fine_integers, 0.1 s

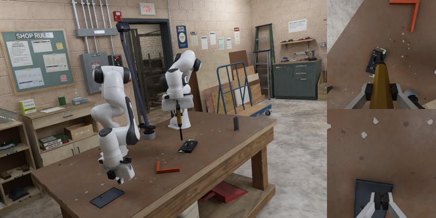R 499 -617 58, -2 11 -99, 97 25 1, 3. L 490 -120 281, 0 1 -100, -70 -71 0, 28. Camera 1510 -1163 643, -73 66 -21, 69 72 -13
49933,-61687,5764,-18754,-24094,-1129,327,49009,-12013,28131,-29005,11918,110,2789

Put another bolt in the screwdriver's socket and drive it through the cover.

49773,-58098,7028,-21044,-20351,-1756,543,48146,-15653,30808,-28991,11937,76,10
